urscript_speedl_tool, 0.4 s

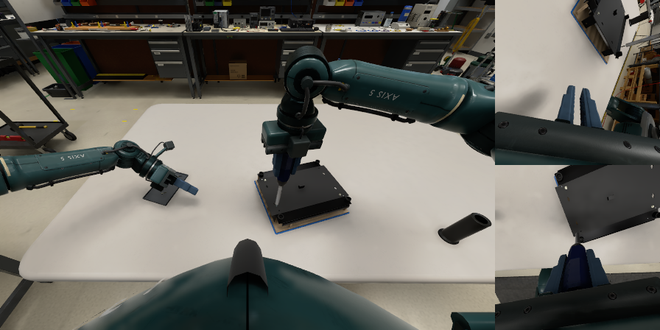R 86 297 282, 0 100 0, 99 0 17, 29. L -171 447 334, 78 61 -13, 38 -63 -68, 10. Base. Head 0 45. Camera 1289, 0 71 71, 100 0 0

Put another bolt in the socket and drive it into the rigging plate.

speedl(in_tool([-0.017, 0.022, 0.022, 0.00, 0.00, 0.00]), a=5) # right
rq_move(255) # right
speedl(in_tool([-0.041, -0.089, -0.075, 0.71, -0.29, -1.15]), a=5) # left
rq_move(231) # left
set_base([0.000, 0.000, 0.000])
set_head([0.00, 0.00])
